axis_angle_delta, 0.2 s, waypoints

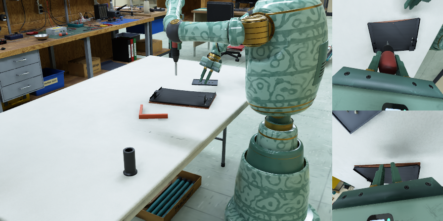R 452 -140 59, 24 42 -88, -95 -9 -30, 18. L 531 27 272, -1 1 -100, -100 9 1, 36. Base. Camera -322 1530 648, 48 -79 -38, -86 -51 -2

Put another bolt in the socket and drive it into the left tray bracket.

right position: 0.5 -1.1 -0.2; rotation: 0.11 0.47 -0.88 17.7
left position: 0.0 0.0 0.1; rotation: -0.97 -0.14 -0.21 0.1; gripper: 2.6
